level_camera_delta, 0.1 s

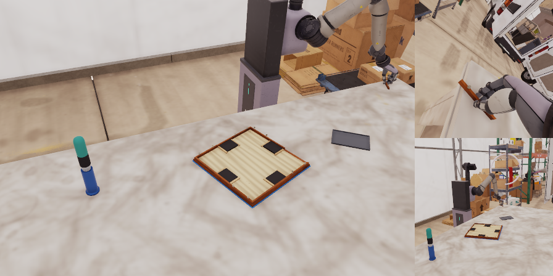R 904 899 1625, 0 100 1, 99 1 -10, 2, tips 13 32 105, 20 47 106, 5 47 106, -8 34 53. Base. Camera 914, 0 61 79, 100 0 0

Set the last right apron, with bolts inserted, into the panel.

R500492499500500500498t501509497i499495499m500495498r500500498 B500500500
